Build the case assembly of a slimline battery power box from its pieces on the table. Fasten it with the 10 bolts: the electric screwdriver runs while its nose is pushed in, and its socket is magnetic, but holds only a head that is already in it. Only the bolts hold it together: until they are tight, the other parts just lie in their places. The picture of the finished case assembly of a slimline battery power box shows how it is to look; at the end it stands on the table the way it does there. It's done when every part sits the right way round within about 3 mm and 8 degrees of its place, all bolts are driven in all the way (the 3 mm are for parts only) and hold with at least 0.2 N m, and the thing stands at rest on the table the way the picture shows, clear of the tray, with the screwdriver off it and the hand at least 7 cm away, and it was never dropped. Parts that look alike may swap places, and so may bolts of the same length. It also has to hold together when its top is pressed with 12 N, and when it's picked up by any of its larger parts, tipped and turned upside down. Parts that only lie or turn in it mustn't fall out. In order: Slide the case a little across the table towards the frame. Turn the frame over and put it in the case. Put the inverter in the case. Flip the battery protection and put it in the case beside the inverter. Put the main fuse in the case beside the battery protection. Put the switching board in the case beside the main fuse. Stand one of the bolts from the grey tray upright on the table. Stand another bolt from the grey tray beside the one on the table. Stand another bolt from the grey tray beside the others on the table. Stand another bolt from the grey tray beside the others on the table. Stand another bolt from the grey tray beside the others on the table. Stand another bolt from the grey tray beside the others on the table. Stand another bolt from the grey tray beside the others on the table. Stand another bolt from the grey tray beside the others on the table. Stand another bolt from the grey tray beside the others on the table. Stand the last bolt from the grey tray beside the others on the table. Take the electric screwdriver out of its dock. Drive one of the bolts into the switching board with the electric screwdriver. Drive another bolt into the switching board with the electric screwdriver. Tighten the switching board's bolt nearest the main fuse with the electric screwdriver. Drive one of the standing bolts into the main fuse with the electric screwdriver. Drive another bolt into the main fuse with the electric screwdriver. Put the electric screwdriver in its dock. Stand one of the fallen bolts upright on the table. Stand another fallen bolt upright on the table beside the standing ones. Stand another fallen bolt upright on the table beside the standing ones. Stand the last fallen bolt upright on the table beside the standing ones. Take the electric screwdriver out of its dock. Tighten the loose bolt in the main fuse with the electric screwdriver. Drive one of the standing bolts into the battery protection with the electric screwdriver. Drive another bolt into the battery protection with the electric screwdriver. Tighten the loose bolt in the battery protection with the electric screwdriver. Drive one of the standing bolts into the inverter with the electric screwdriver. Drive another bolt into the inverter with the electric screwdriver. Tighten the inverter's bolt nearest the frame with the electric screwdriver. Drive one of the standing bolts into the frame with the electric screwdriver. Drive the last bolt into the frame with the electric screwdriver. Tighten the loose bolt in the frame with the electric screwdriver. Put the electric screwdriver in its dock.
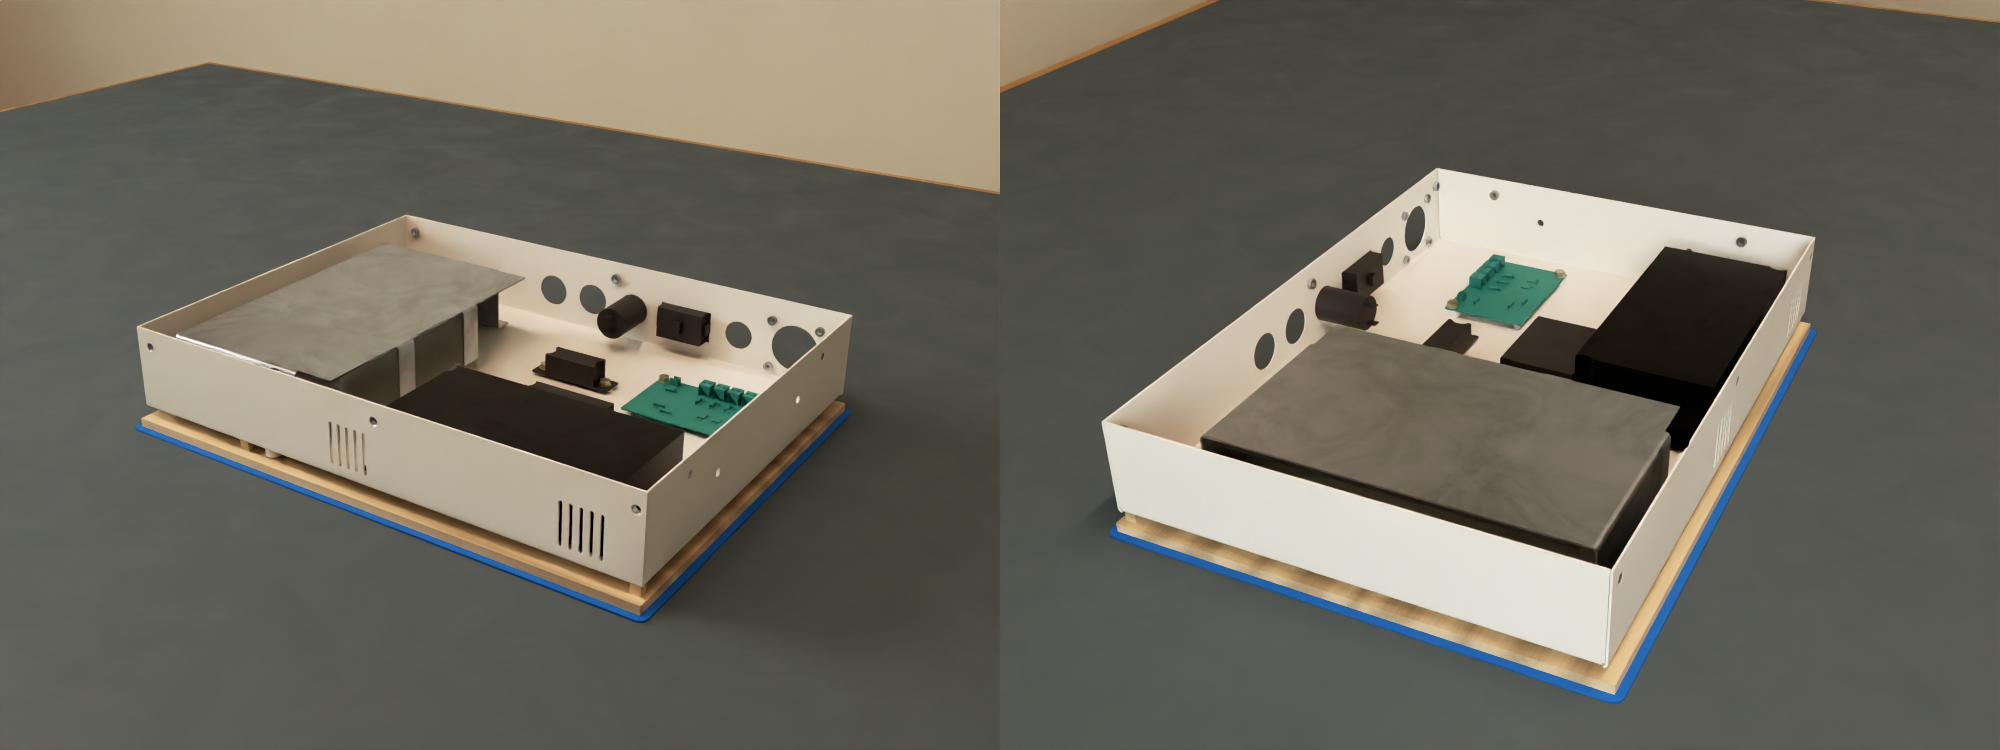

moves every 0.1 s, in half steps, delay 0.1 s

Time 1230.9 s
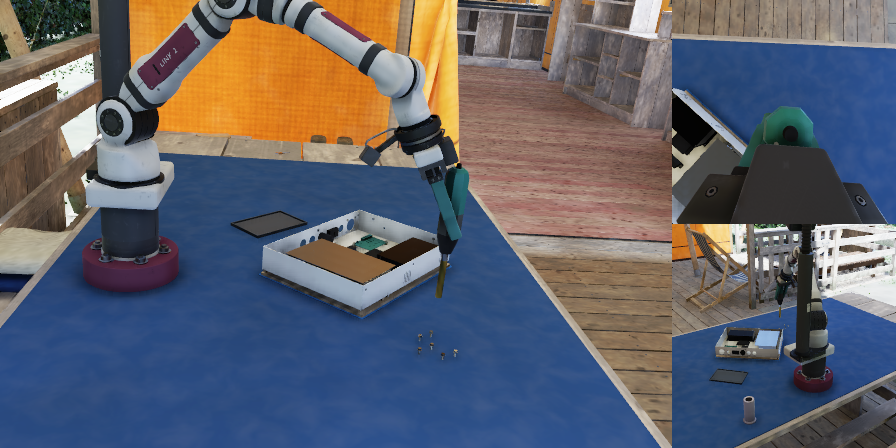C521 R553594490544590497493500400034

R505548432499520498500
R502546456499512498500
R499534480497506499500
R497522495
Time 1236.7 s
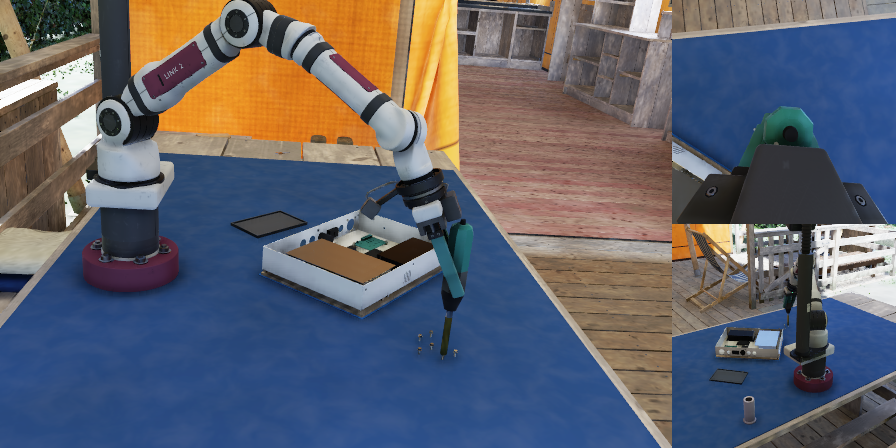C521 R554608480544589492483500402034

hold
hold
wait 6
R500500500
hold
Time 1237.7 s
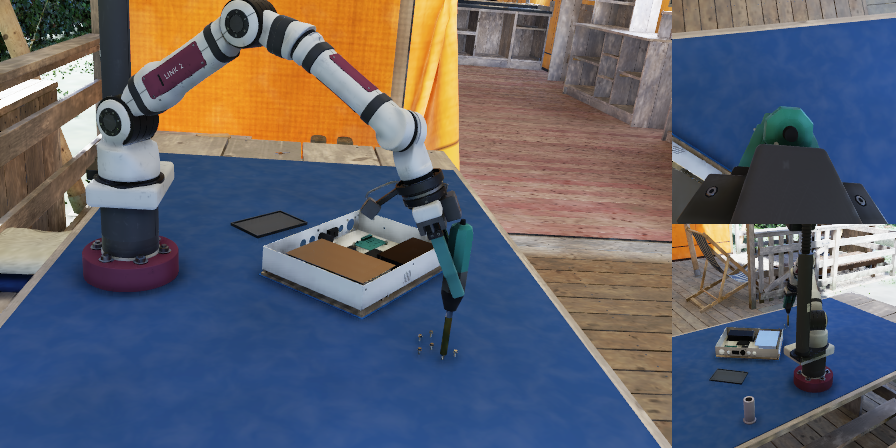C521 R554608480544590492483500402034

hold
hold
hold
hold
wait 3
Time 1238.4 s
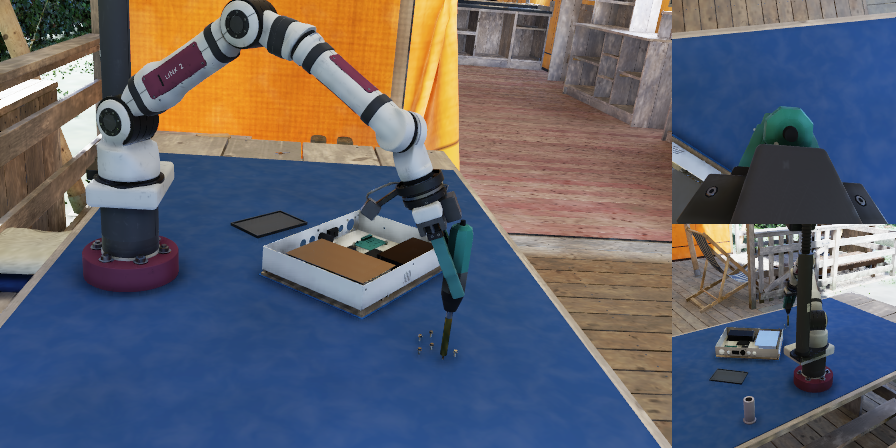C521 R554609480544590492483500402034

hold
hold
hold
hold
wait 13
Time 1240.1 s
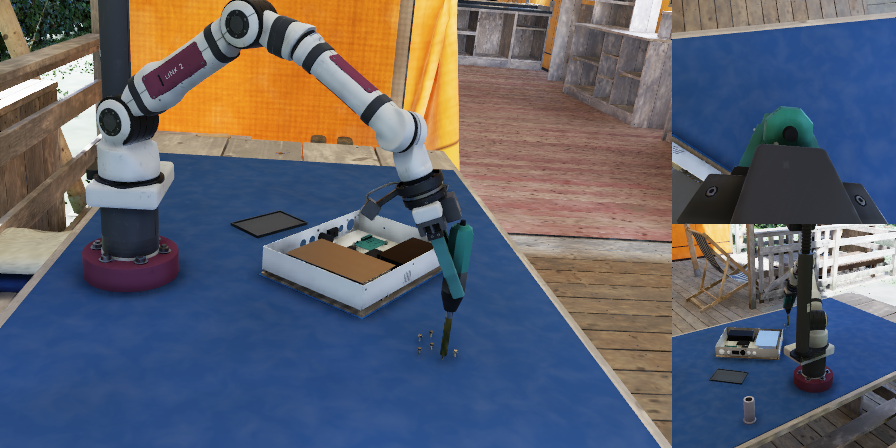C521 R554609480544590492483500402034

hold
hold
hold
hold
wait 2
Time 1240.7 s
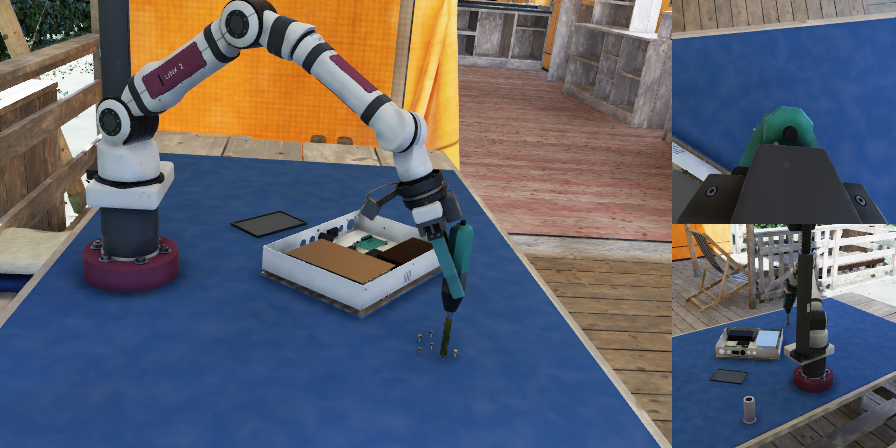C521 R554609480544590492483500402034

hold
hold
hold
hold
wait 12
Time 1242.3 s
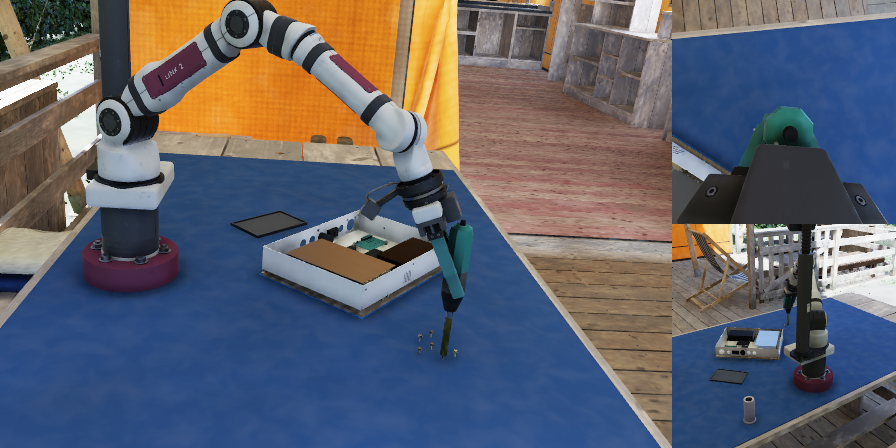C521 R554609480544590492483500402034

hold
hold
hold
hold
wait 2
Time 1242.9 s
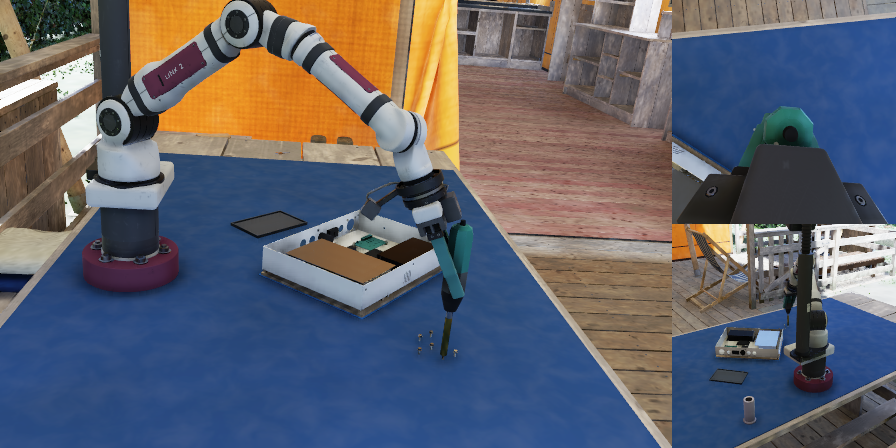C521 R554609480544590492483500402034

hold
hold
hold
hold
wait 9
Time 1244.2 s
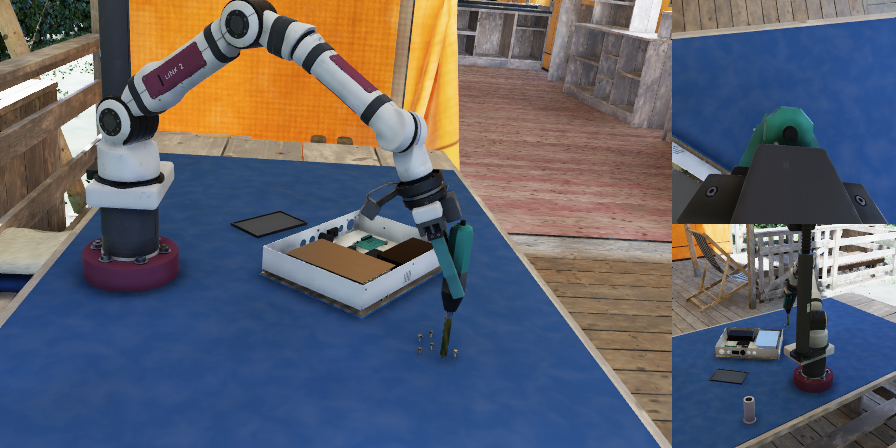C521 R554609480544590492483500402034

hold
hold
hold
hold
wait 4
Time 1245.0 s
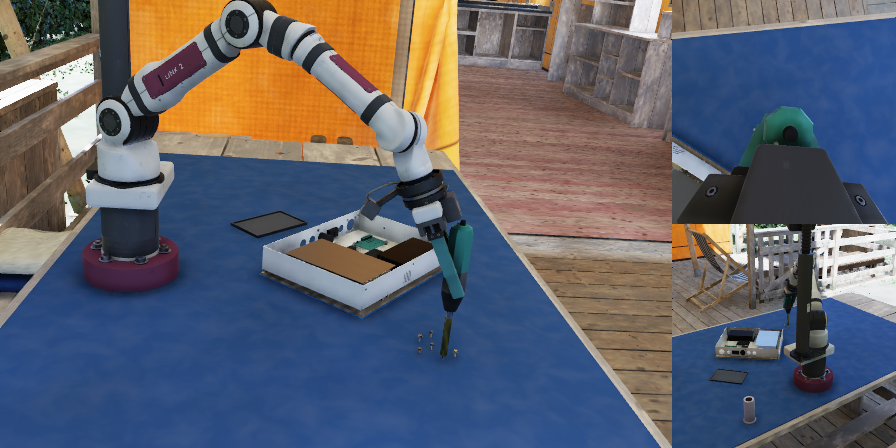C521 R554609480544590492483500402034

hold
hold
hold
hold
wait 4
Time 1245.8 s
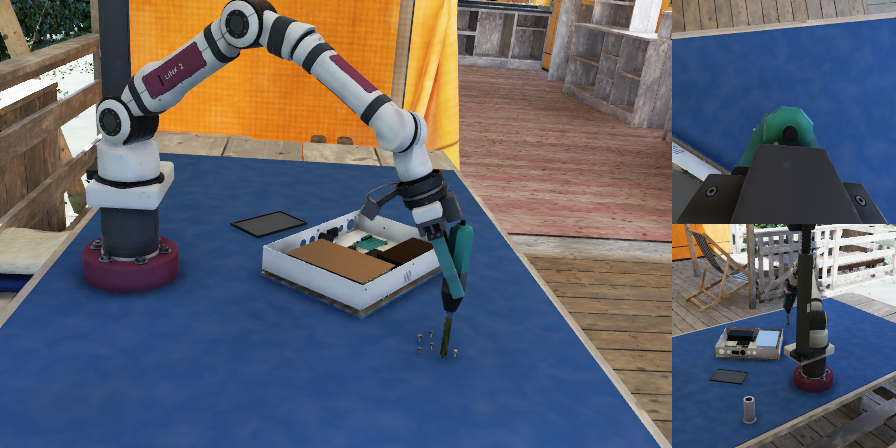C521 R554609480544590492483500402034

hold
R500496500
R500492500
R499486498
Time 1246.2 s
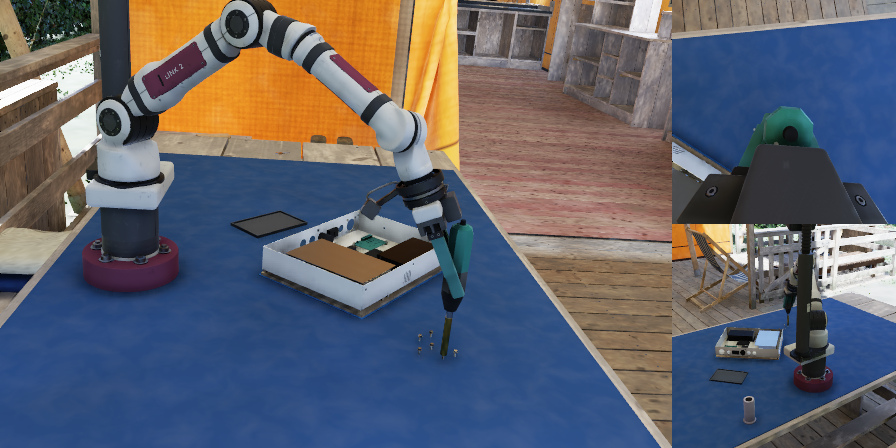C521 R554608480544590492483500401034

R499480498
R499472503
R500456513500496500500
R498446535501488502500
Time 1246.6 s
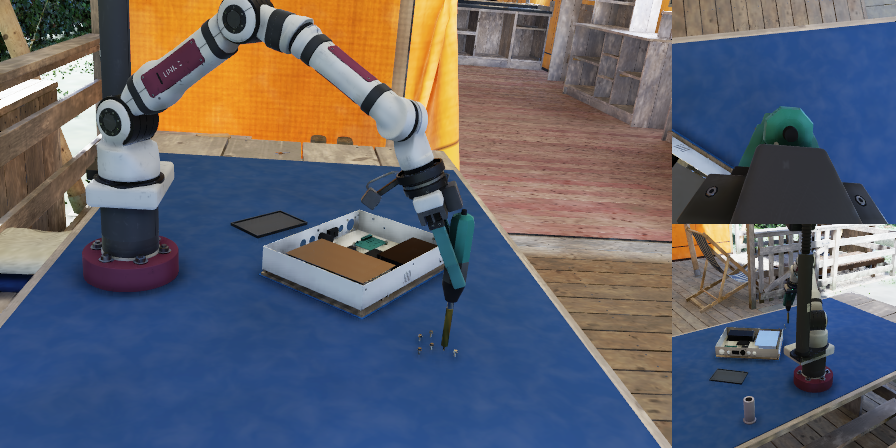C521 R554603481544590492483500401034

R497444563499476503500
R493450585499468503500
R489460600502464504500
R484468608502460504500
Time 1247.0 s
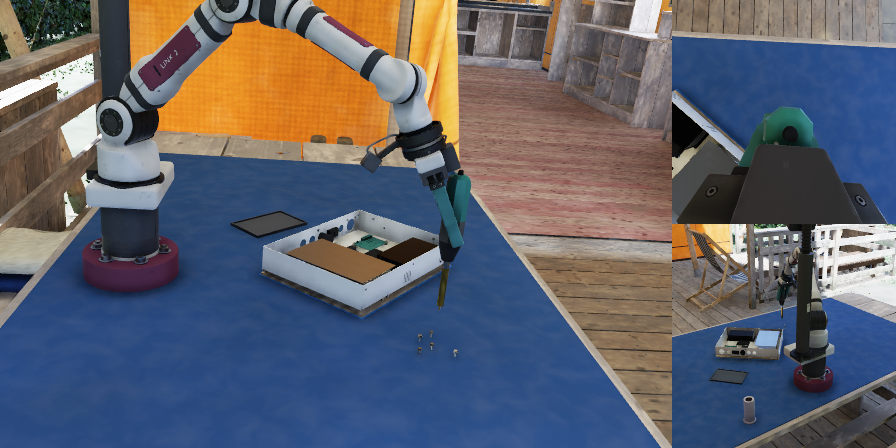C521 R553592495543590500502499400034

R478474609502458504500
R472480611502458504500
R469486609503458501500
R463490607503458501500
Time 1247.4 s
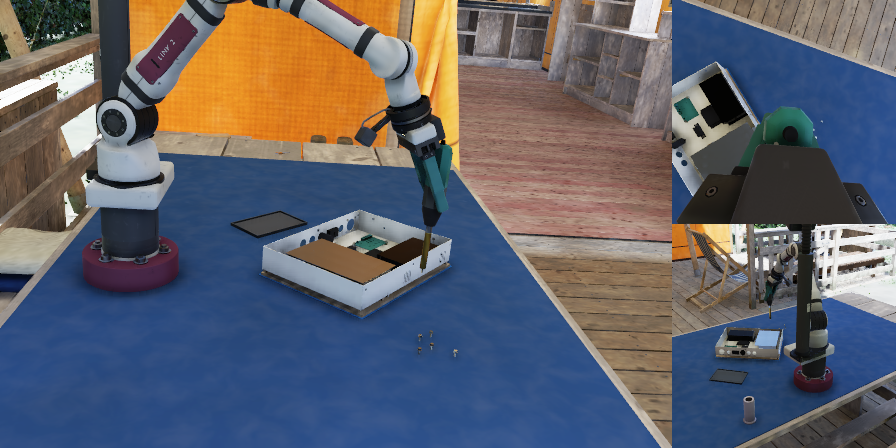C521 R547587522539591514536499407034

R458494605503456501500
R454498603503456501500
R448504599503456501500
R444514595504458498500
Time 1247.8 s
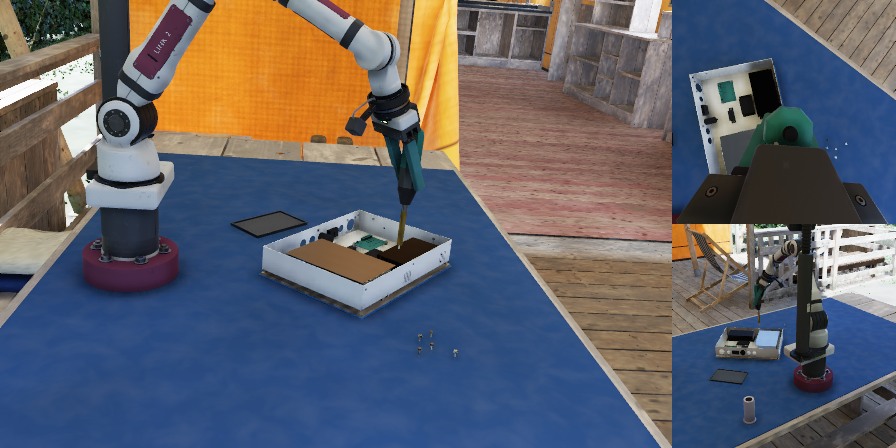C521 R539587541533591525560500420034

R442524591504458498500
R443536581504462498500
R453550561504472498500
R467554540502480499500
